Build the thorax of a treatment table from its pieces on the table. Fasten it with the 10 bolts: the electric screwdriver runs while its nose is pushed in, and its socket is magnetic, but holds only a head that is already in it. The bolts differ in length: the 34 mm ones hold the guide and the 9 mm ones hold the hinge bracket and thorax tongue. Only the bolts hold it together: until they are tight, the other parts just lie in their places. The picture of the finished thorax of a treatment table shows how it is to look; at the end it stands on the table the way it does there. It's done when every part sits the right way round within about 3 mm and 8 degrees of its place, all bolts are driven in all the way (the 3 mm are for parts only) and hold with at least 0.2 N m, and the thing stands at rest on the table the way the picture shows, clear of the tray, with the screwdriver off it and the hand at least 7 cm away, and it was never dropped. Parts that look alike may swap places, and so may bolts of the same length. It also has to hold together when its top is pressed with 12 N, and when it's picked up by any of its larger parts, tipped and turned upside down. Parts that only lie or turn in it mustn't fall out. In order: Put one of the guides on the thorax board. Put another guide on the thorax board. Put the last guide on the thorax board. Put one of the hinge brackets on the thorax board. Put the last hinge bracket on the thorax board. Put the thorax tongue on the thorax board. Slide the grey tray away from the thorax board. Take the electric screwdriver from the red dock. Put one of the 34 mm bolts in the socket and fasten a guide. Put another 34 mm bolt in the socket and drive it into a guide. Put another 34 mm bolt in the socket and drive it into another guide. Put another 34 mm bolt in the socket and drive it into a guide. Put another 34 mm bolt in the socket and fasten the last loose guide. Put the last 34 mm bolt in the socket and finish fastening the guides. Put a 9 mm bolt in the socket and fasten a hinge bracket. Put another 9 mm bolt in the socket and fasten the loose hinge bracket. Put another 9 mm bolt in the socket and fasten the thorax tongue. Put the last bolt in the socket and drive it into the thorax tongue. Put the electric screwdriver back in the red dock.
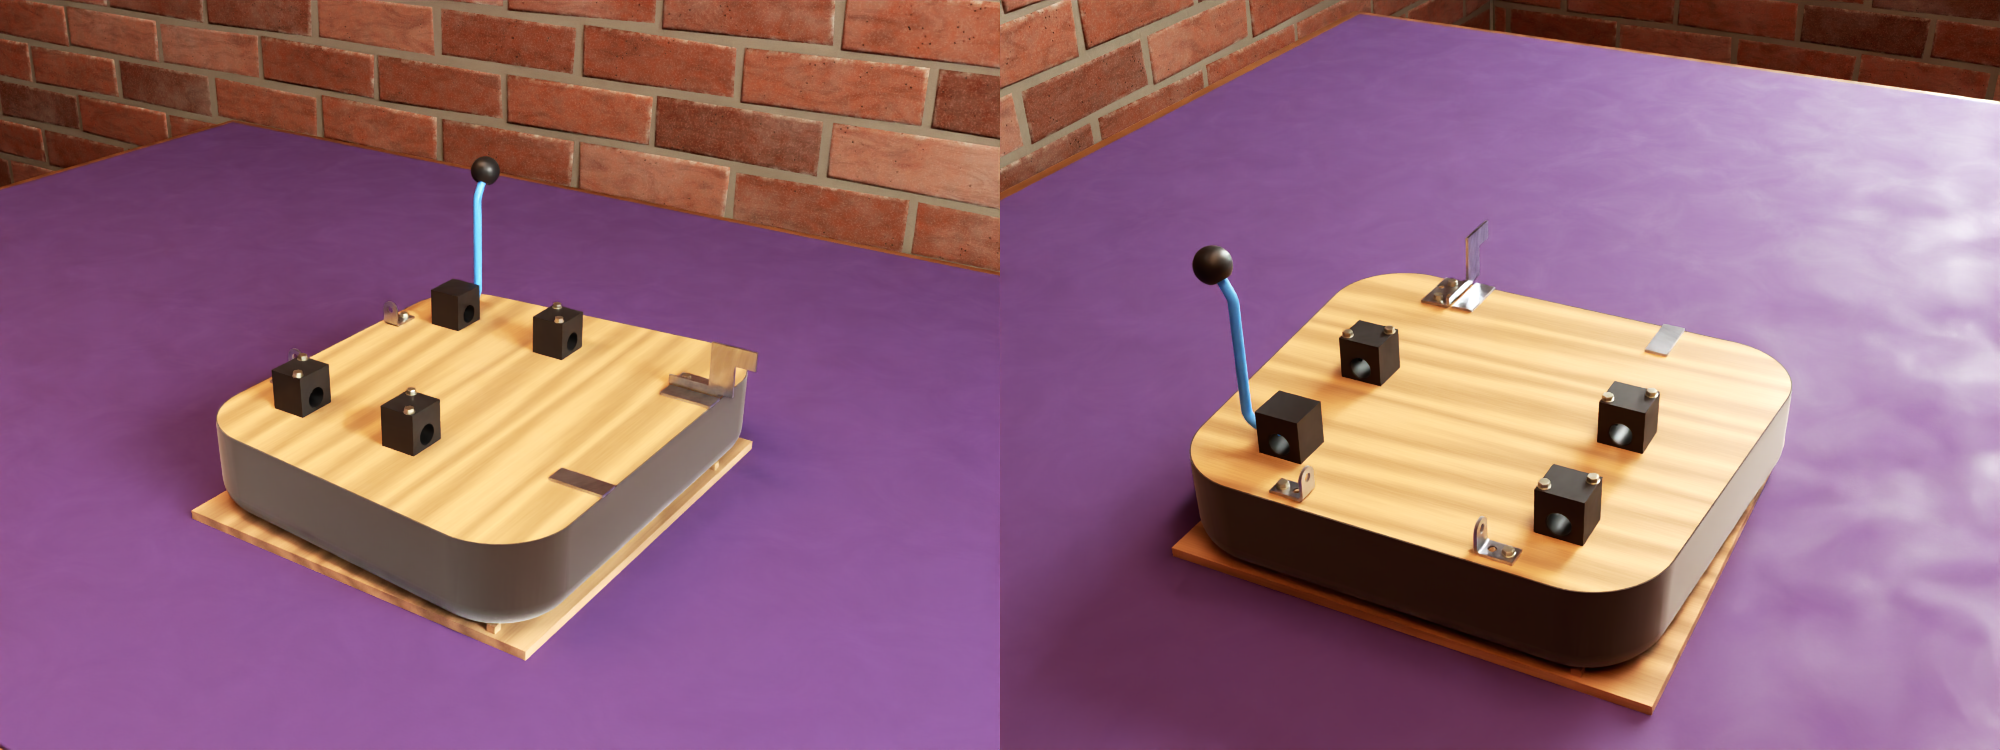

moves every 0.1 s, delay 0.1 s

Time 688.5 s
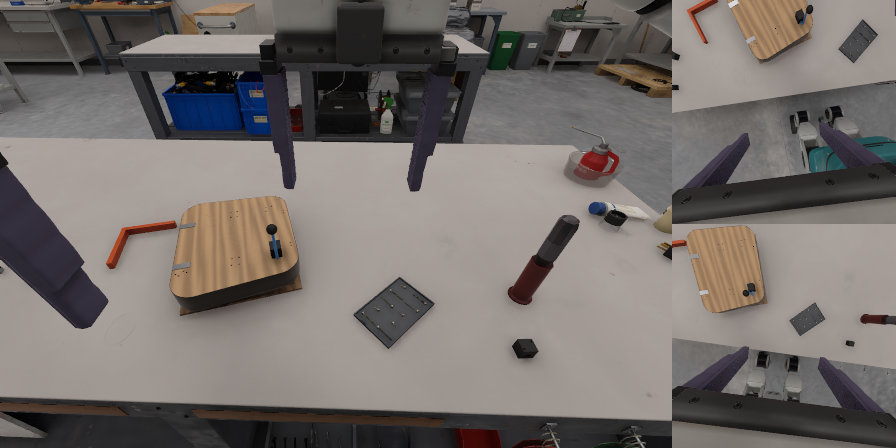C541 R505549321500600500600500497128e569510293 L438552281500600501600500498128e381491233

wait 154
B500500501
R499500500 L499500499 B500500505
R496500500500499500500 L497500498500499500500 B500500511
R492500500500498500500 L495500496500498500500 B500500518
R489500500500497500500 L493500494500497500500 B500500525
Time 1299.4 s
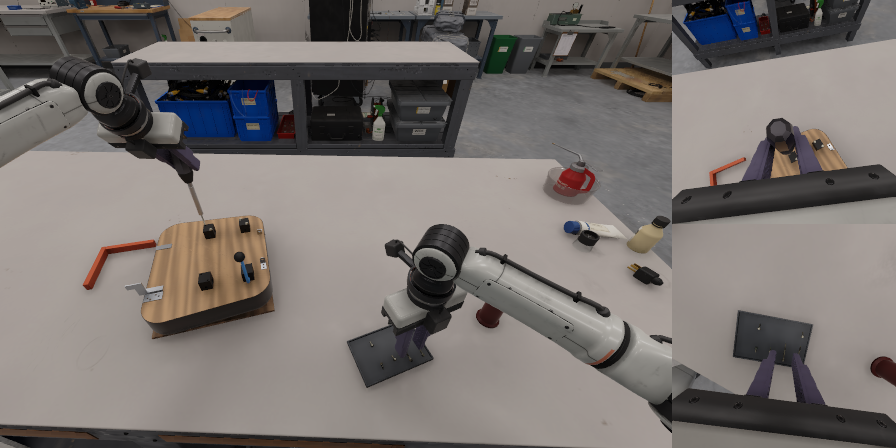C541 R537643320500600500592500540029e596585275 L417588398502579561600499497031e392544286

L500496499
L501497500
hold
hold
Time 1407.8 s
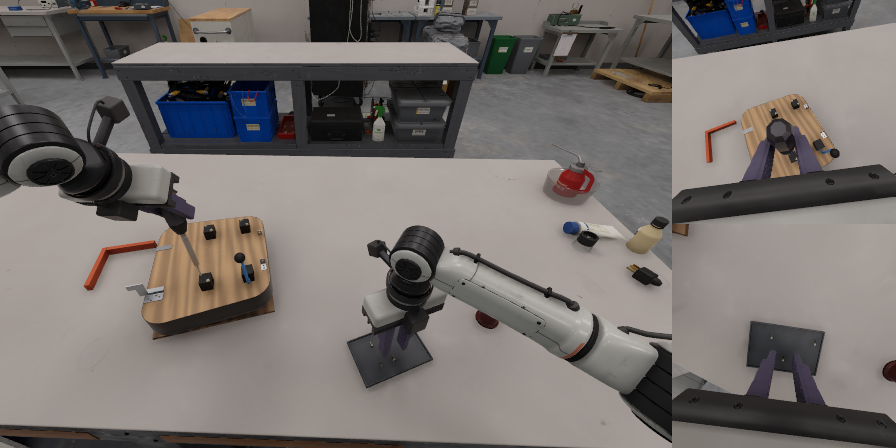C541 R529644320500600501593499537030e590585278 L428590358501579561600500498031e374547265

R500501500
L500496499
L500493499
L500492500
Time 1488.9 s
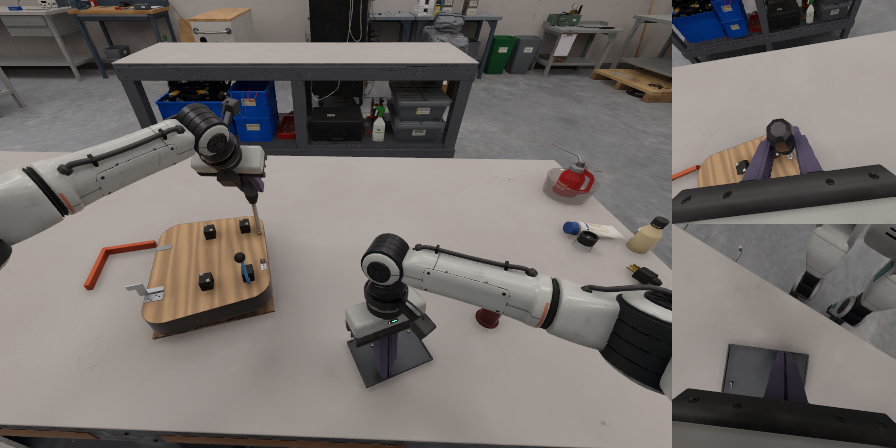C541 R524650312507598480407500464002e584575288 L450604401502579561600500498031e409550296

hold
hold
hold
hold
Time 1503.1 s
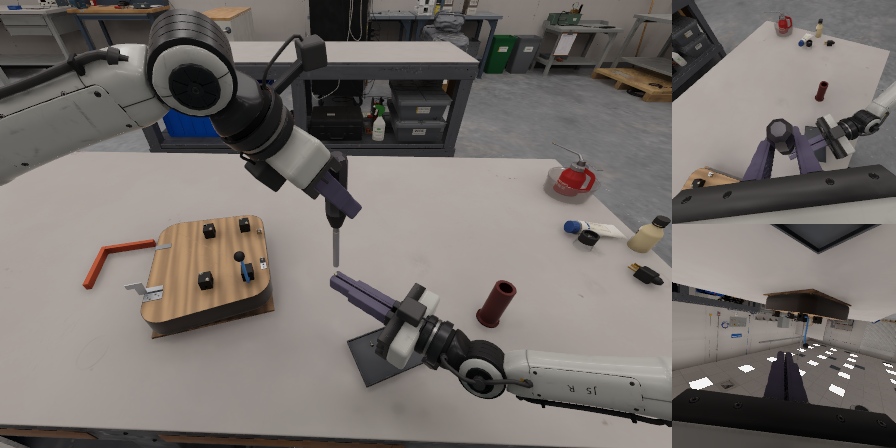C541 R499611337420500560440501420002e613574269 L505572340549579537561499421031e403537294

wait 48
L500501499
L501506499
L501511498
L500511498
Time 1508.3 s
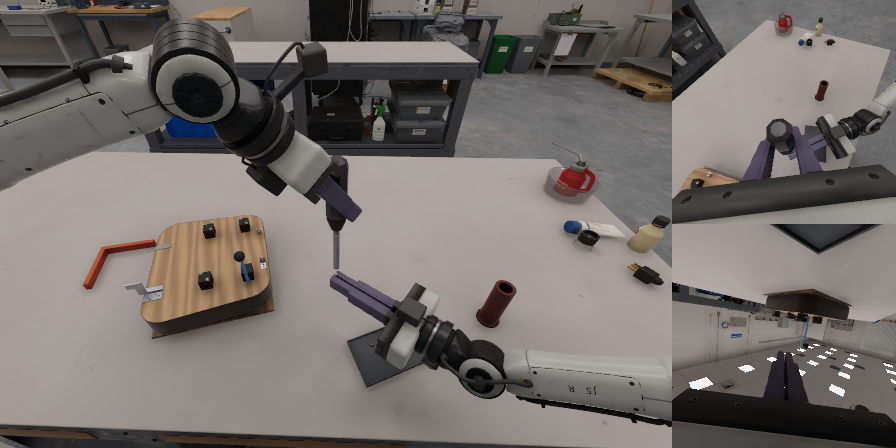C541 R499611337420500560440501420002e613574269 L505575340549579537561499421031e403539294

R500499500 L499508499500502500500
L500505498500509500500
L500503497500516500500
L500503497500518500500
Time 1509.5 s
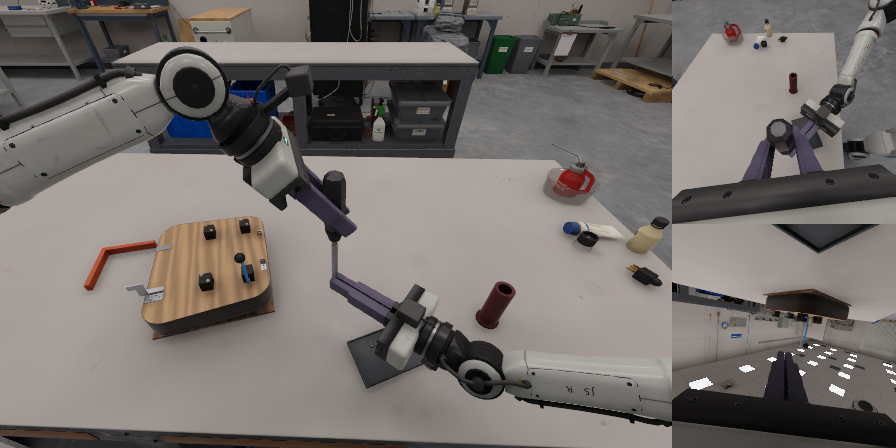C541 R499612337420500560440501420002e612574269 L505579338559579514524499403031e402545293

L501500499
hold
L502499500
hold
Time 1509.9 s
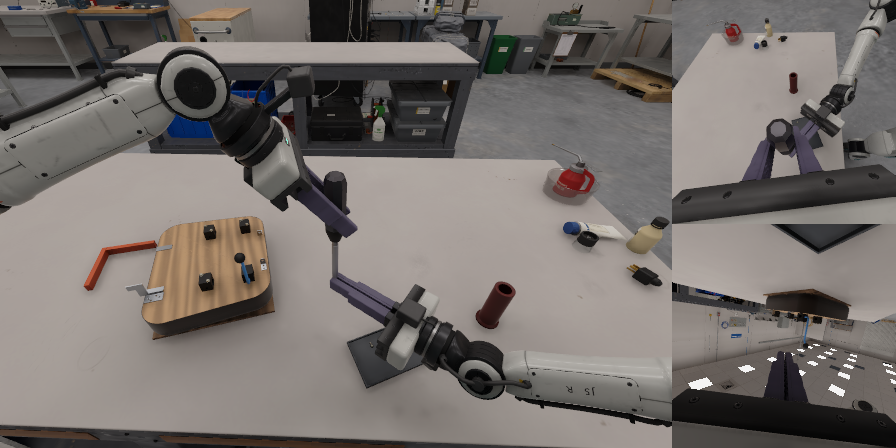C541 R499612337420500560440501420002e612574269 L506579338559580514524499403031e403544293

L501500501
L500500501
L499500501500498500500
L499500501501491500500
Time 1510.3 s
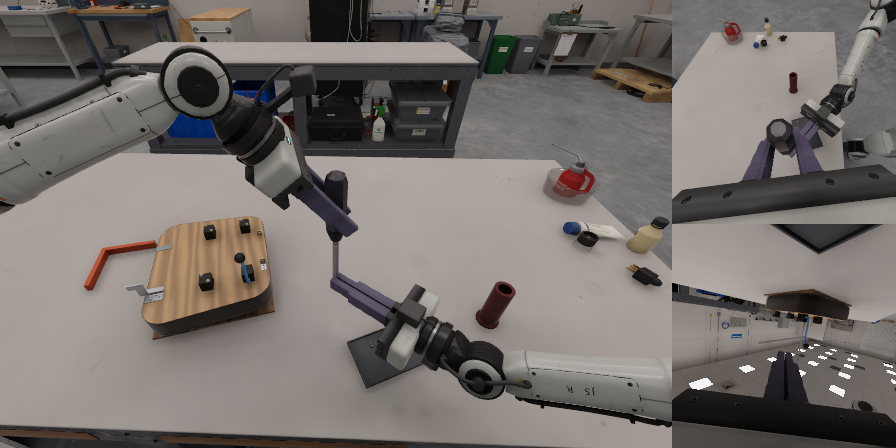C541 R499612337420501560440500420002e612574269 L506579338559580514525499403031e403544293

L499500501501485500500
L498500502500482500500
L498500503500482499500
L498500503500482500500
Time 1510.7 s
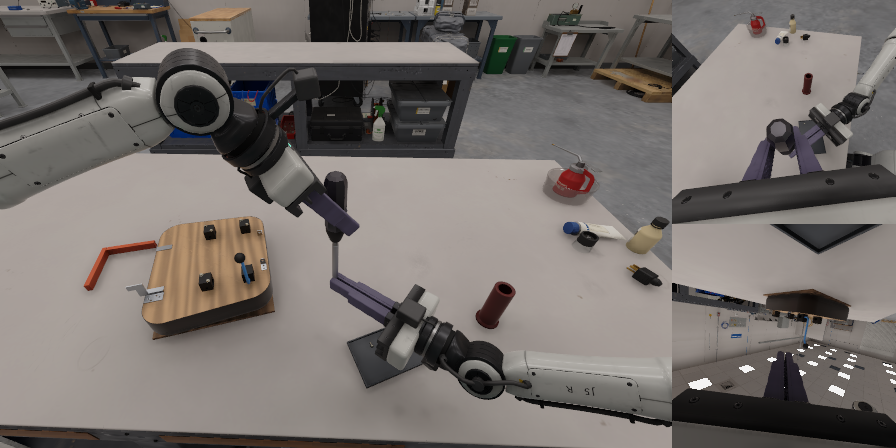C541 R499612337420501560440500420003e612574269 L505579339553579529549499413031e401543292

L498500503500482500500e503491502
L498500502500482500500
L498500502500482500500
L498500503500483500500
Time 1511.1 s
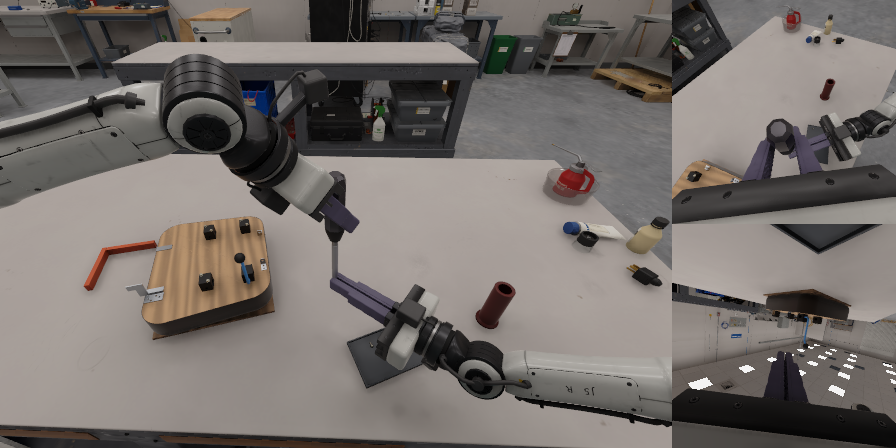C541 R499612337420501560440501420002e612574269 L504579341543579543571500430031e403539294

L498500503500483500500
L498500502500482500500
L498500502500482500500
L498500501500482500500
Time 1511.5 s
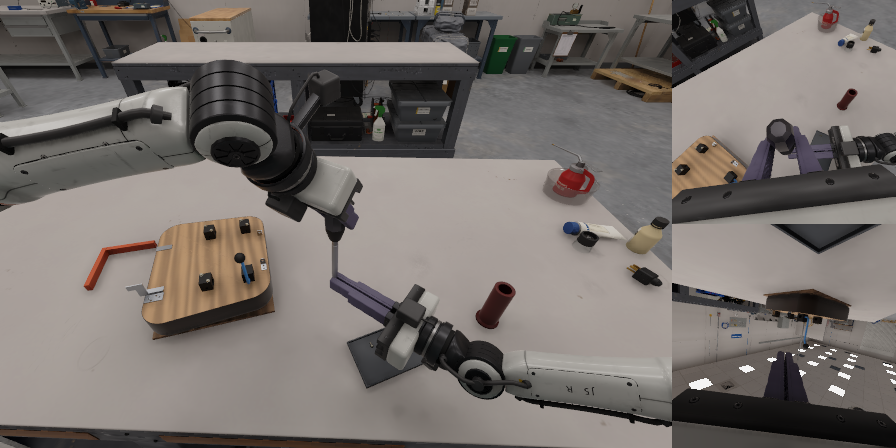C541 R499612337420500560440501420002e612574269 L503579342530579553588500452031e410537297

L497500501500482500500
L497500501500482499500e518493506
L497500501500482499500
L497500500500482500500
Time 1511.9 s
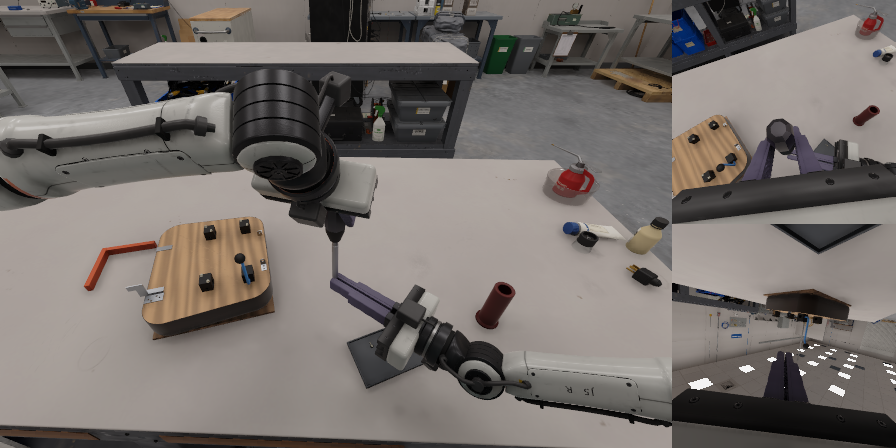C541 R499613337420500560440501420003e612574269 L501579342514579559598499478031e418535300

L497500500500483500500
L497499500500483500500
L498500500500486500500
L500500500500496500500
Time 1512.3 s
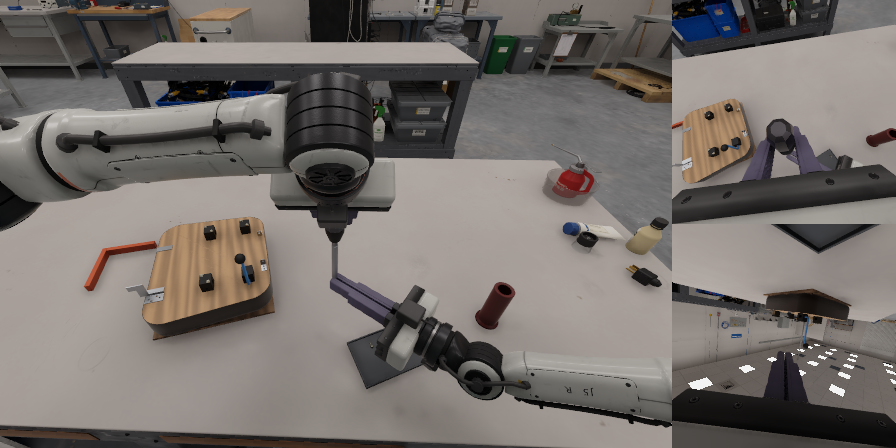C541 R499613337420500560440501420002e612574269 L500579342498579561600500503031e427534302

L502499499500504500500
L501499499
hold
L501500500500501499500
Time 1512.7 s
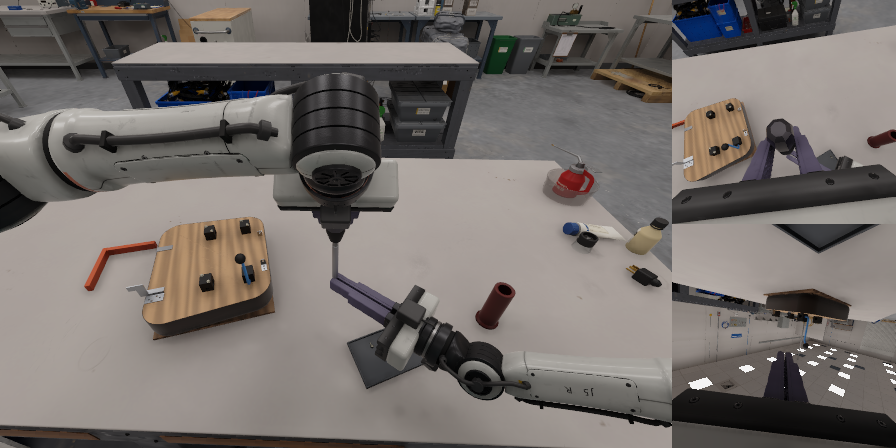C541 R499613337420500560440501420002e612574269 L500579342500579561600500500031e426534302

hold
hold
hold
hold
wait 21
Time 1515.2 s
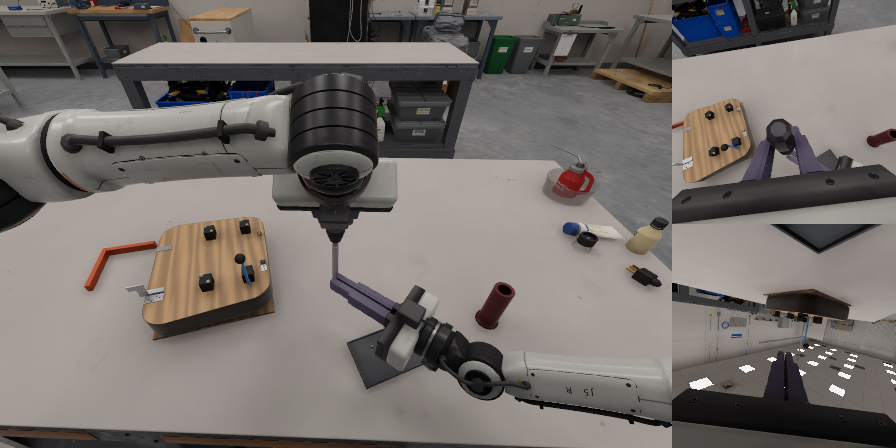C541 R499613337420500560440501420002e612574269 L500579342501579561600500499031e426534301

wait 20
R499500499500500500514
R499500499500500500512
hold
hold
hold
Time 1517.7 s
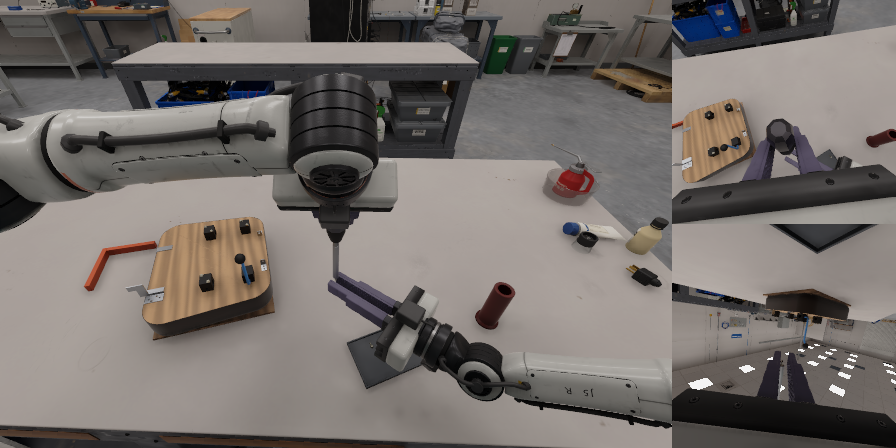C541 R499613337420500560440500420016e612575269 L501580342501579561600499499031e425534301

hold
R502500500
R504501498
R507500497499500501500 L498499501500499500500
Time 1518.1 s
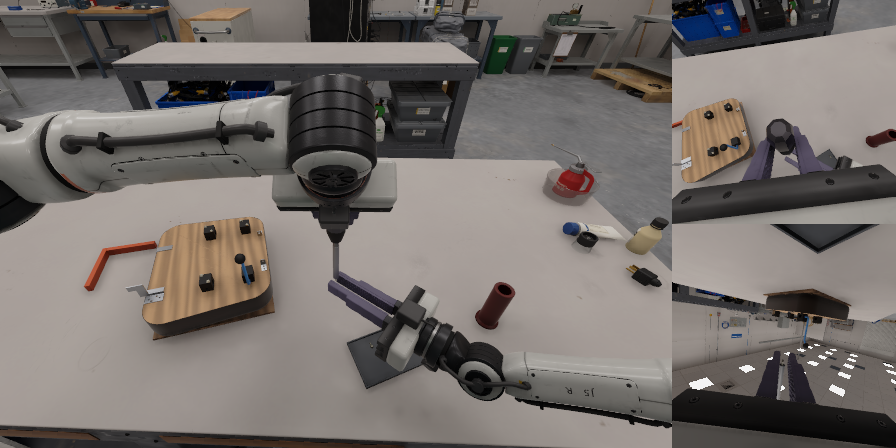C541 R500613336420500560440501420014e613574269 L501580342501579561600499499031e425534301

R512499496497501502500 L494501502
R515497501492504506500 L486504507500497500500
R514495510485507512500 L476508514500495500500e484502496
R513493520479510517500 L469511520499493500500
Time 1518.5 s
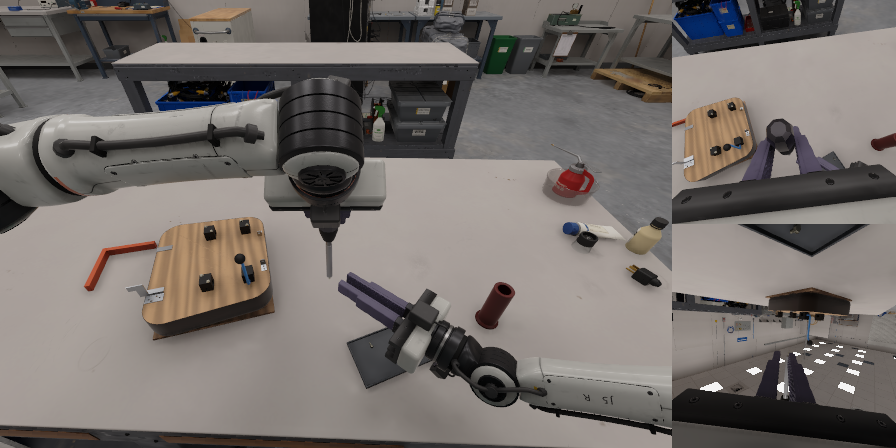C541 R506611338424500565436484425014e616573266 L494581346498579561600499504031e421535301

R511493527474512522500 L464512524499492500500
R512493532472514525500 L462513524500491500500
R513494533472516526500e493502506 L461513523500491500500
R513498530472517527500 L461511523500492501500
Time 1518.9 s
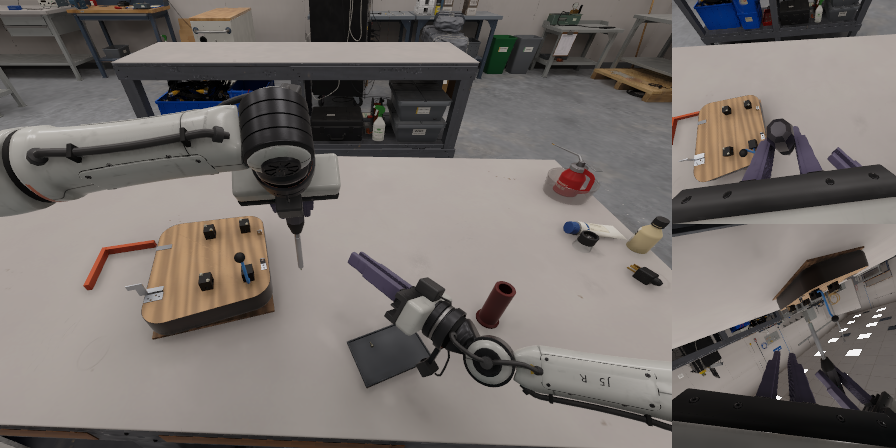C541 R511607351438505578439434456014e614575267 L478587356491580559599499517031e412538298

R513503526471517527500 L461510522500492501500
R513509521471517527500 L463510521501492500500e484503493
R512512518471518527500 L465509519501492500500
R511516514471519526515 L473507514501494500500
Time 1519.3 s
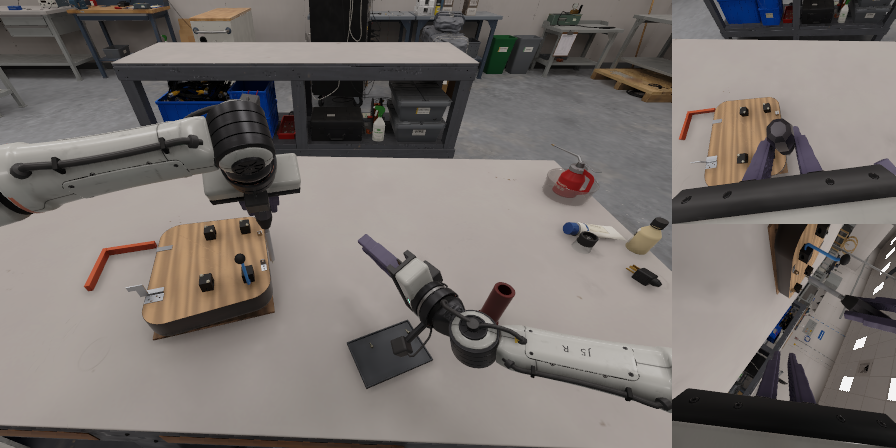C541 R517612362455520587470405506014e611577269 L461593366483580558596499529031e405542295

R510518508472520525500e491501511 L484504509501497500500
R509519502472521525500 L494508504500498500500
R507521496471522524500 L499518501500499500500
R504522490471523522500 L501519499e501506500
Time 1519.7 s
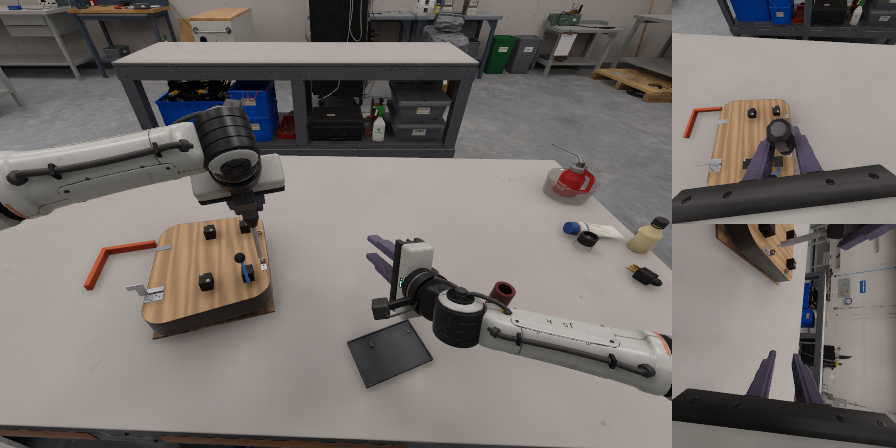C541 R521619363471544585516414549029e606577273 L457598369481579558595499532031e404544294

R502523483471524521500 L501509499
R500523476471525520500
R500524470470525518500
R498520464470526516500e486509508 L500499500
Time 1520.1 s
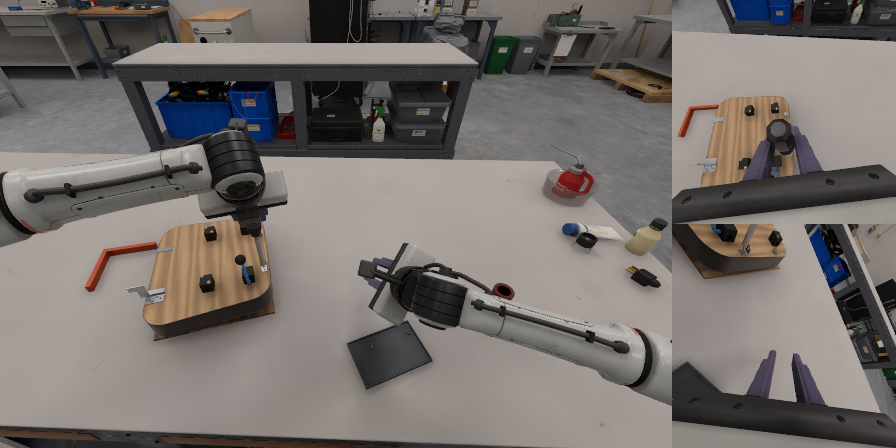C541 R521631353482572567560454565029e600581275 L457601368481579558595499532031e404546294

R496516457470527514500
R494512454471526511500
R494509454474524508500
R495506463480519504500
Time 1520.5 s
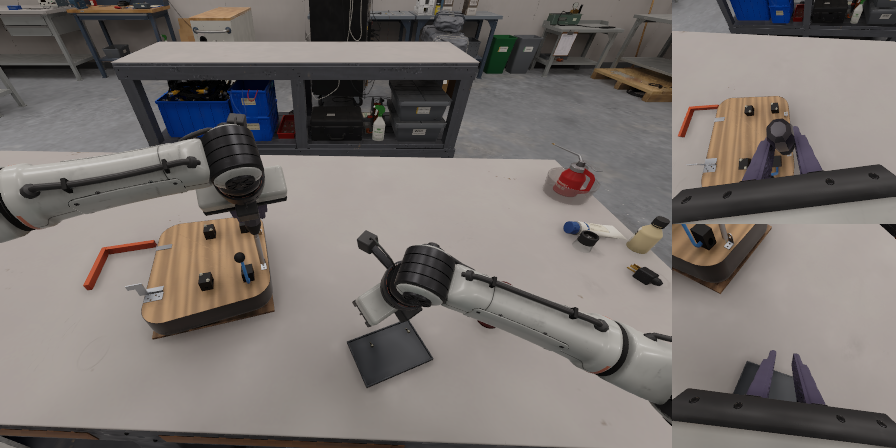C541 R519635333488592537588493546029e594584277 L457600369481579558595499532031e404545294

R496503478487511502500
R498501490493505501500
R499500497498502500500
hold
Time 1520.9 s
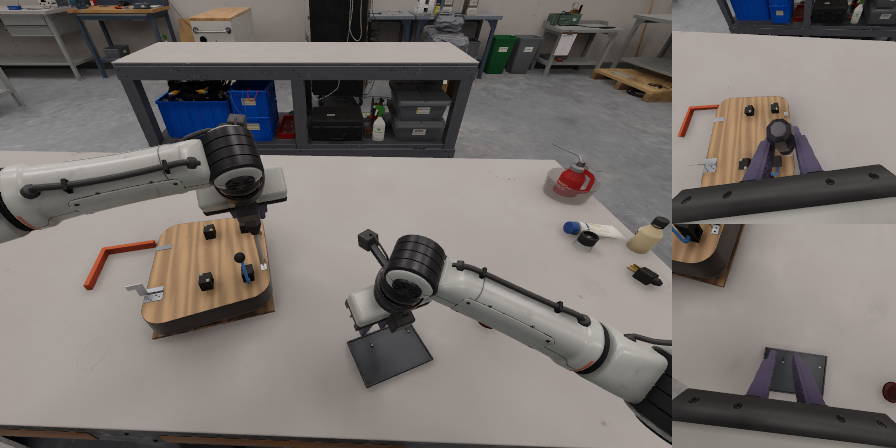C541 R518636327490596526593500536029e591586277 L457600369481579558595499532031e404545294

R500500501500500500500
hold
hold
hold
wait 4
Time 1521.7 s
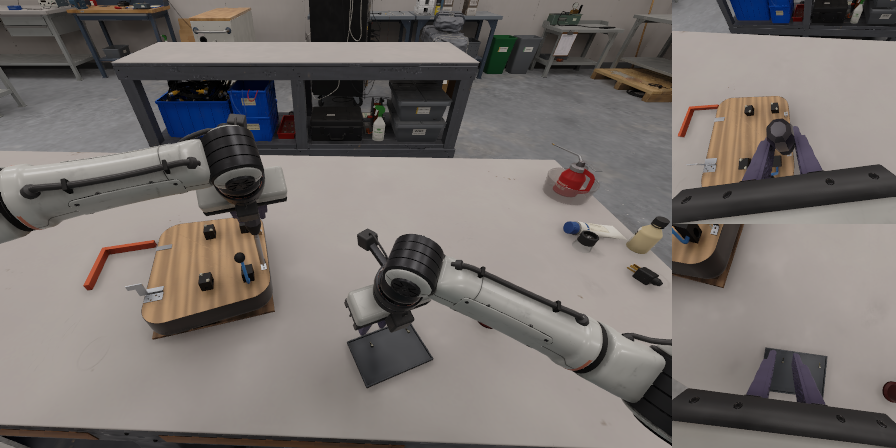C541 R518636327490596526593500536029e591586278 L457600369481579558595499532031e404545294

hold
hold
hold
hold
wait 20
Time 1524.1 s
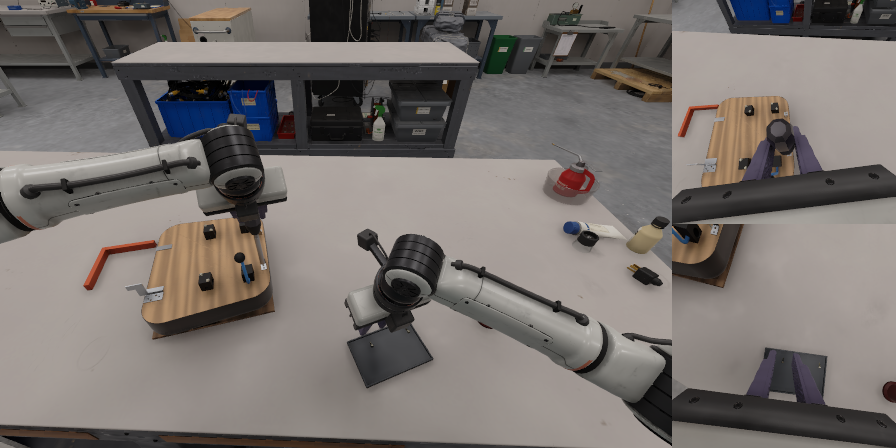C541 R518636327490596526593500536029e591586278 L457600369481579558595499532031e404545294

hold
L500500499
R500501500 L501501498
R501503500 L501502498
R501506500 L501502499
R501508501 L500502500
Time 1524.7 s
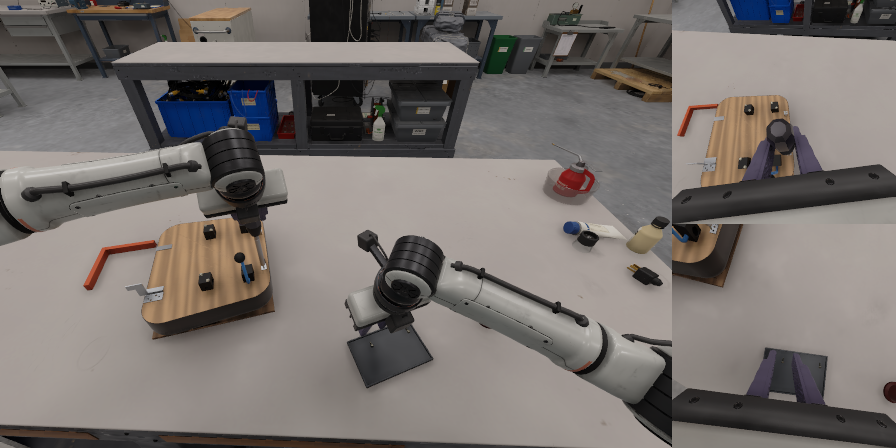C541 R518637327490596526593500536029e591586277 L457601368481579558595499532031e404545294

R501509501 L500501501
R500510500 L499501501e500497500
R499510499 L500502500
R499508499 L500502500
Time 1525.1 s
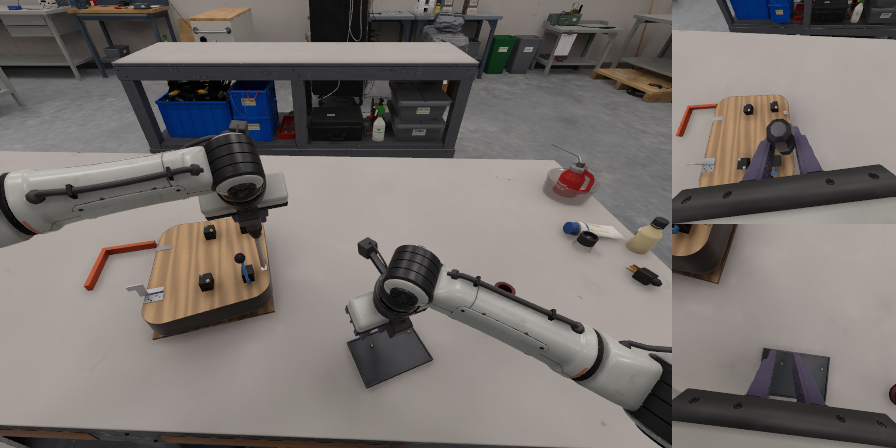C541 R518643328490596526593500536029e591588276 L457603369481579558595499532031e404546294

R500505500 L500502499
L500502500
L500503500
L500502500
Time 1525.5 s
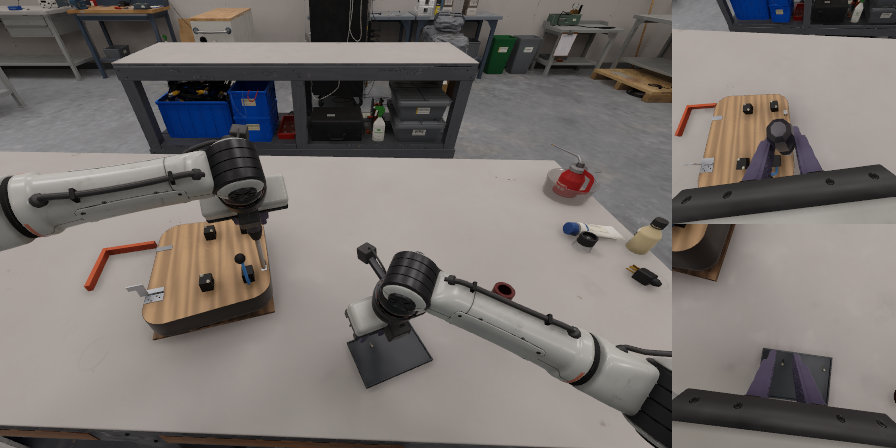C541 R518644328490596526593500536029e591588276 L457604369481579558595499532031e404546294

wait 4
L501502500
L502502500
hold
hold
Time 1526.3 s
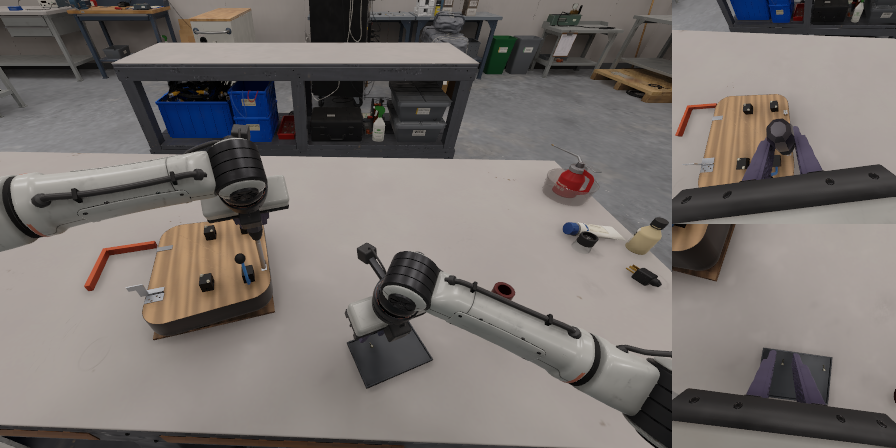C541 R518644328490596526593500536029e591588276 L457604369480579558595500532031e404546294

L500502500
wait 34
R500500500500500500480
R500501500 L500503500
R500502500499500500500 L501504500
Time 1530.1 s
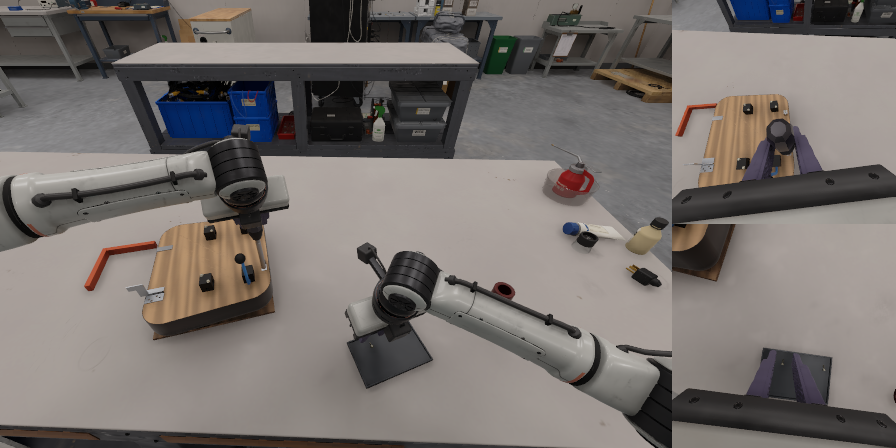C541 R518644328490596526593500536029e591588276 L457604369481579558595500532031e404546294

R500504501498500499500 L501504500
R500506501498500499500 L501504500
R501508500497500499500
R501509499497500499500 L500504500
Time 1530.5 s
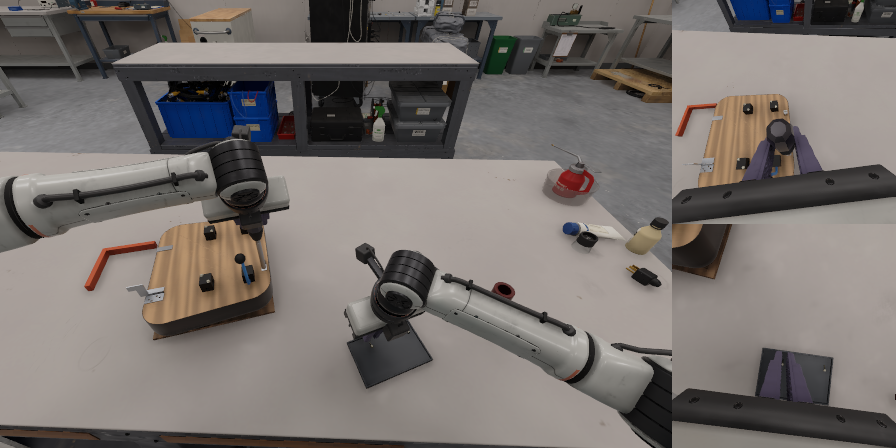C541 R518646328491597524593500536009e589588276 L457604369481579558595500532031e404547294

R500508500498500499500
R500507500498500499500
R500506501 L501504500
R500506501
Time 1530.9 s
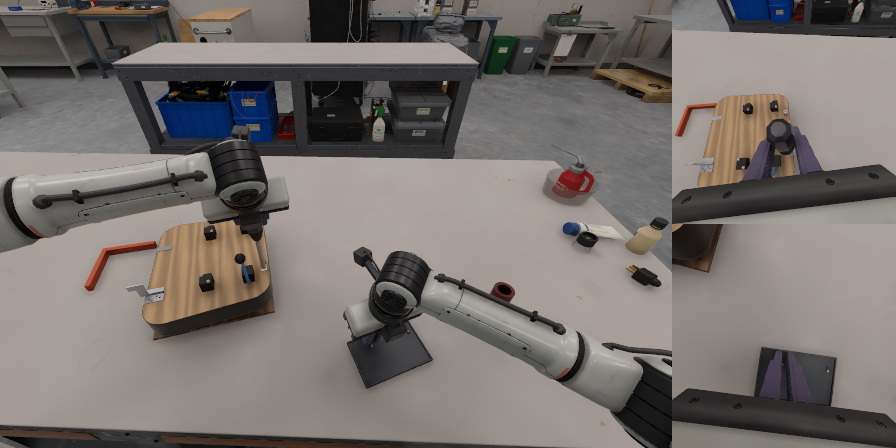C541 R519649328493598520593499536009e588589277 L457604369481579558595500532031e404547294

R501505500 L500504500
R500504500
L500505500
R500501501
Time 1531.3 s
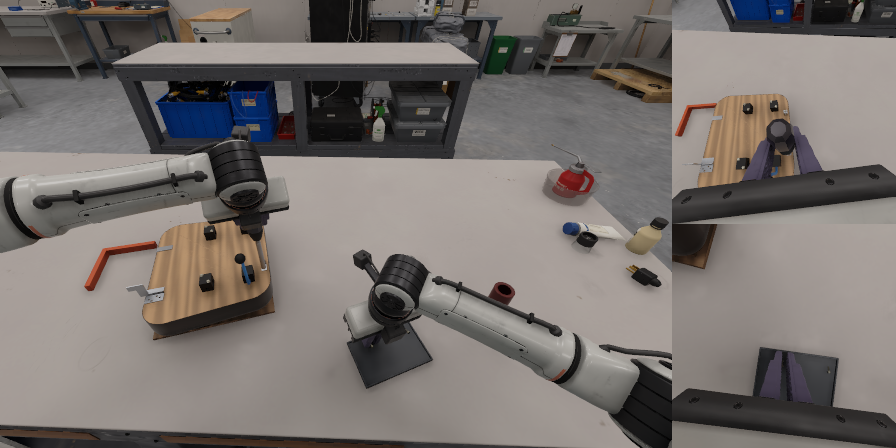C541 R519651328493598520593499536009e587590276 L457604369481579558595499532031e404547294

hold
L500505499
R500502501500500500491
hold
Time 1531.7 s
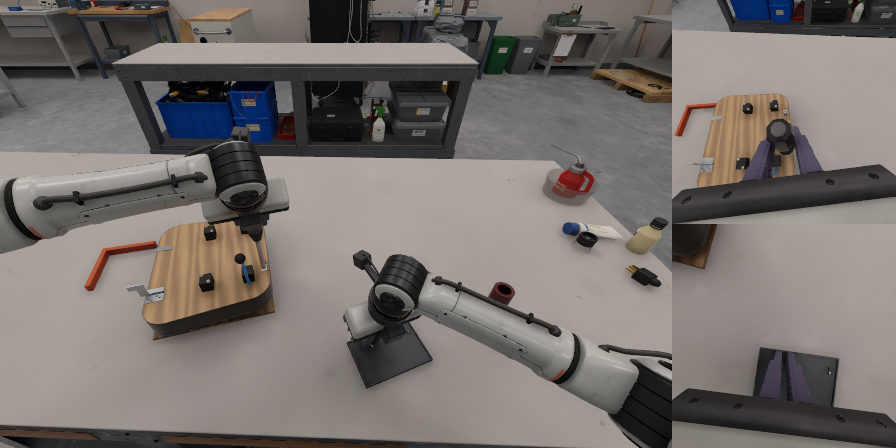C541 R519651328493598520593499536009e588589276 L457605369481579558595499532031e404547294

hold
hold
hold
hold
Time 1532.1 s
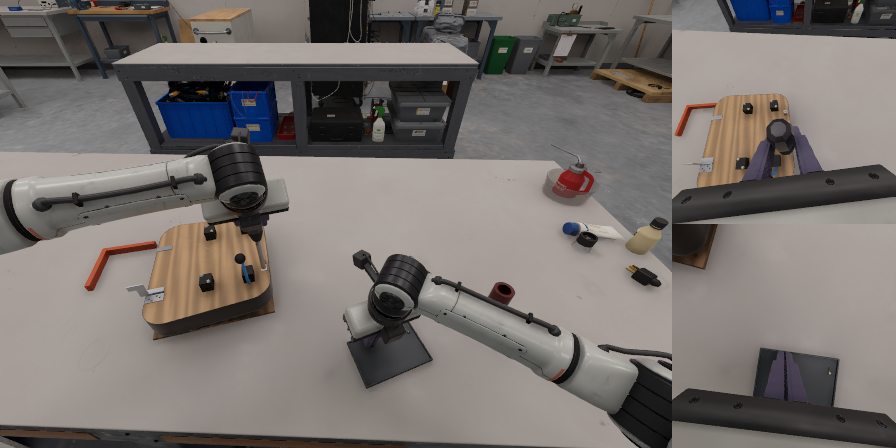C541 R519651328493598520593499537002e587589276 L457605369481579559595499532031e404547294

hold
hold
hold
hold
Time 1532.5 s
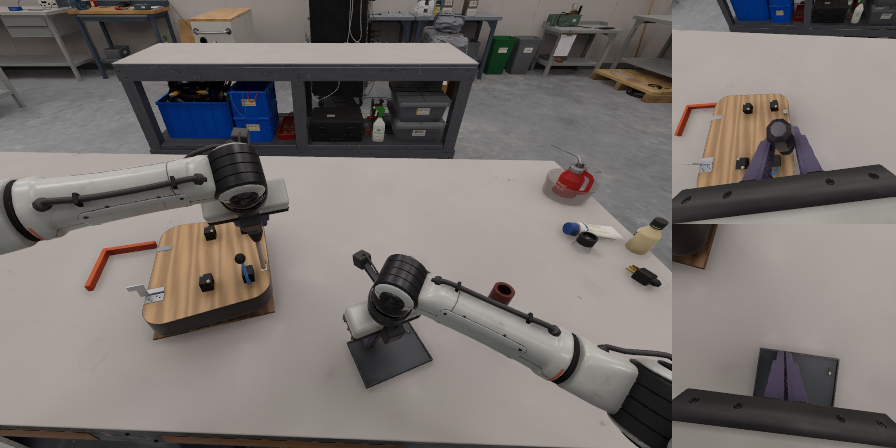C541 R518651328493598520593500537002e587589276 L457605369481579558595499532031e404547294

hold
hold
hold
hold
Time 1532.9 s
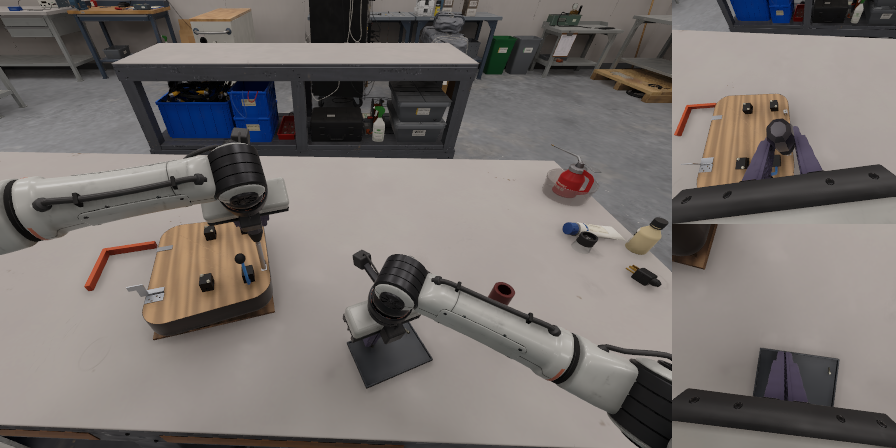C541 R518651328493598520593500536002e587589276 L457605369481579558595499532031e404547294

hold
R501501500 L500505500
R501499500
R500494499 L500505500
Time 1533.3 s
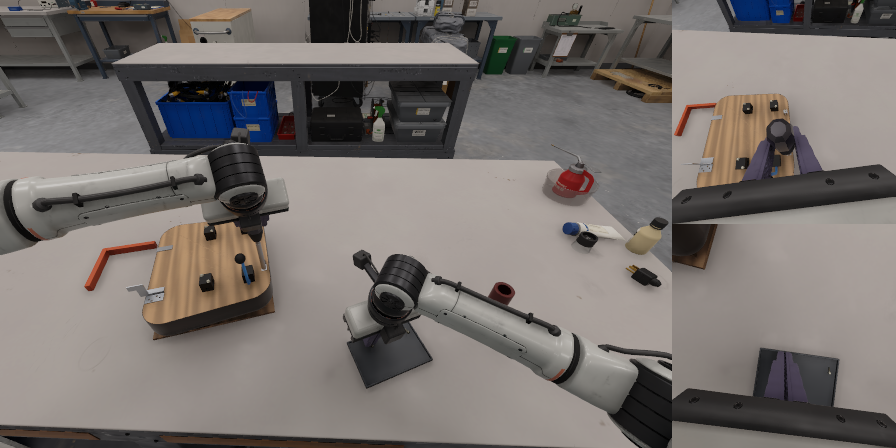C541 R519651328493598520593499536002e588589276 L457605369481579558595499532031e404547294

R499487499
R499481500500501501500 L500505500
R499477501500502502500e504492507
R499480502501505503500
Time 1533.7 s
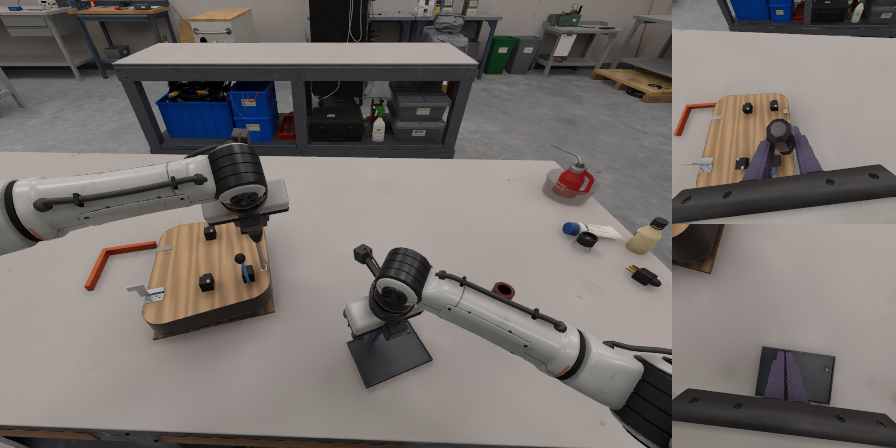C541 R518644328492597521594500535002e589587278 L457605369481579558595499532031e404547294

R497486502501509506500
R496491503502512509500
R496495503502514511500
R496497503502515511500 L500505500
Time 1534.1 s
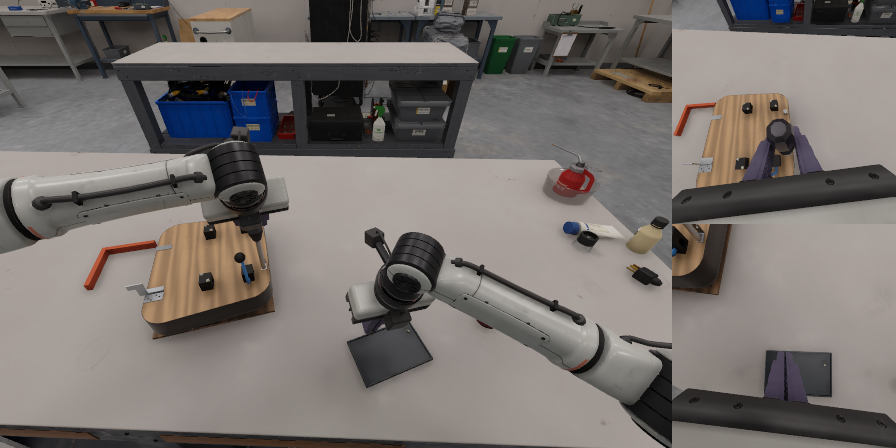C541 R517638328485596525597510521002e592588275 L457605369481579558595499532031e404547294

R495496503501514511500
R495496504501514512500
R495496504501514512500
R495496503501514512500 L501504499
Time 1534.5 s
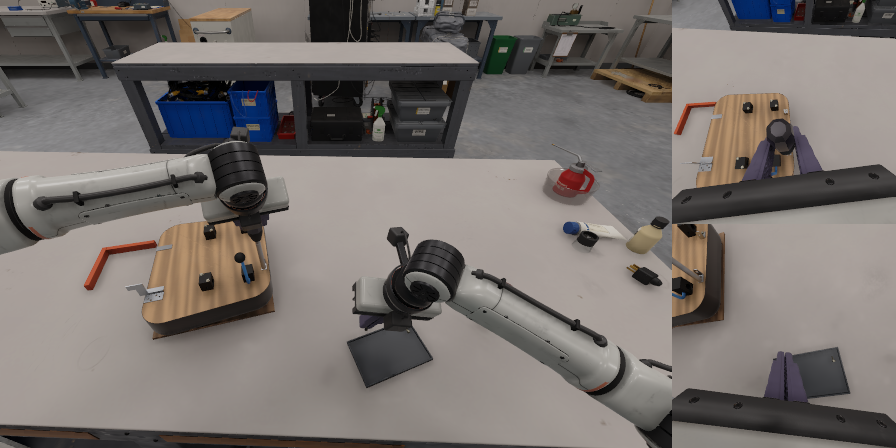C541 R515636330474591531596527499002e594592269 L457605369481579558594499533031e404547294

R495495503500513513500
R496495502499513513500
R496495502499513513500
R495496503499513513500
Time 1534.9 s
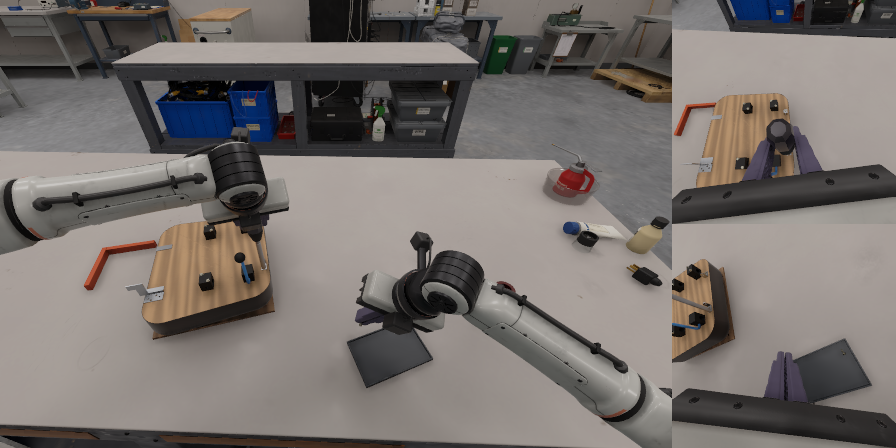C541 R513634331464586537587545480002e596596263 L457605369481579558595499532031e404547294

R495495504499512513500
R496495503498512513500
R496495502498512514500
R495494502498512514500
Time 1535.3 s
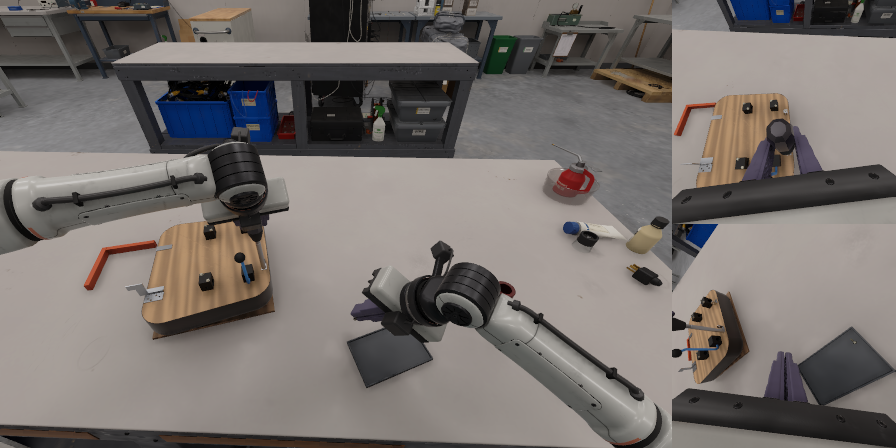C541 R511631332455578543570561463002e597601256 L457605369481579558595499532031e404547294

R496494502497511514500
R496495502496511514500
R495495502496511515500e500506486
R495494503496510515500
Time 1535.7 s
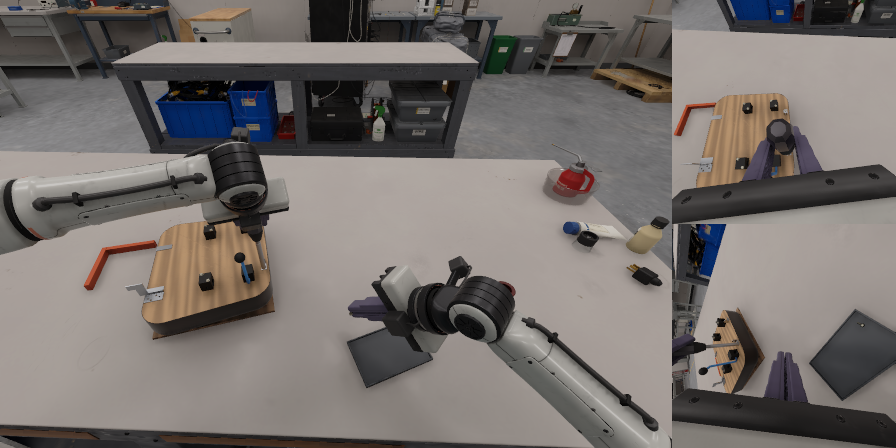C541 R509629332446570548548572449002e596604249 L457605369481579558595499532031e404547294

R496494503496509515500
R496495502496509514500
R497496503496508513500
R498496502497505509500
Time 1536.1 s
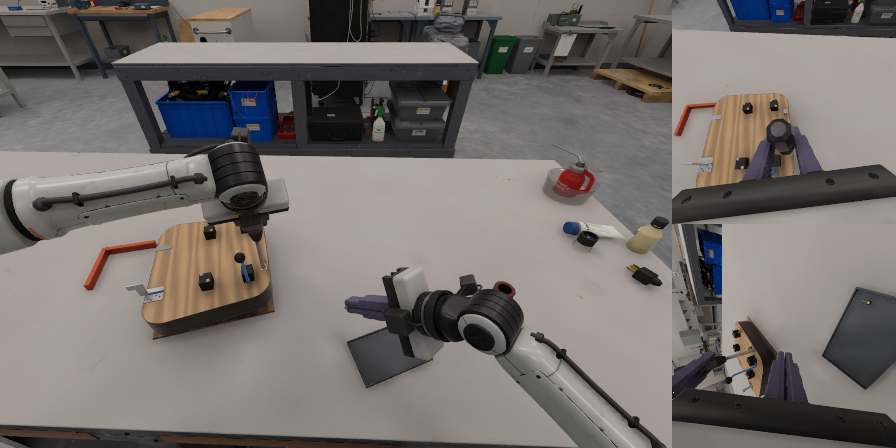C541 R507626333439560552523576439002e595607243 L457605369481579558595499532031e404547294

R499498501499503505500
R499499500500502502500
hold
hold
